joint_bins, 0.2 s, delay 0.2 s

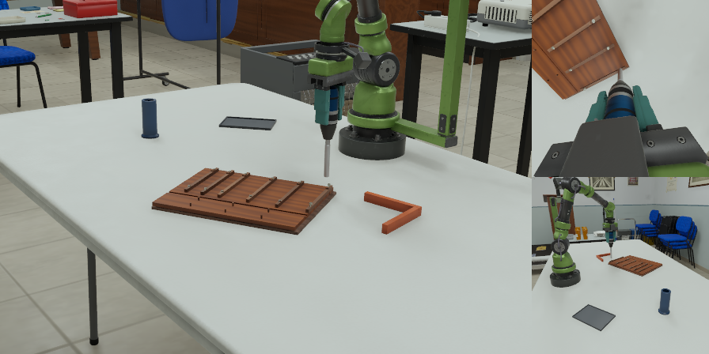R joints 5 13 41 108 -30 74 94, 313 193 179, 0 0 -100, -97 -26 0, 38. Camera 1341 1396 598, -55 -76 -33, -81 58 2

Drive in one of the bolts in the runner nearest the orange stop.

125 130 128 128 127 126 132 1
